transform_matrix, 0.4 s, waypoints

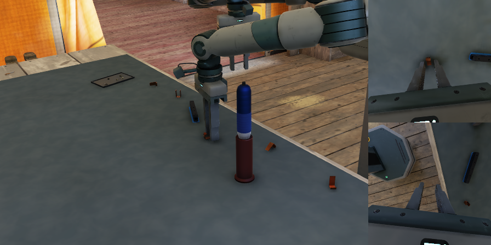R 435 -232 129, 0 0 -100, 91 -42 0, 34. L 652 -70 12, 0 0 -100, -21 -98 0, 26. Base. Camera 1250 876 573, -43 -80 -42, -86 50 -6
right matrix: 0.422 0.907 -0.003 0.435 0.907 -0.422 -0.001 -0.232 -0.002 -0.002 -1.000 0.129; gripper: 0.034
left matrix: 0.977 -0.212 -0.001 0.652 -0.212 -0.977 0.001 -0.070 -0.001 0.000 -1.000 0.012; gripper: 0.026
base: 0.000 0.000 0.000

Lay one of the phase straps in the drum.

right matrix: 0.422 0.907 -0.005 0.435 0.907 -0.422 -0.001 -0.232 -0.003 -0.004 -1.000 0.129
left gripper: 0.009
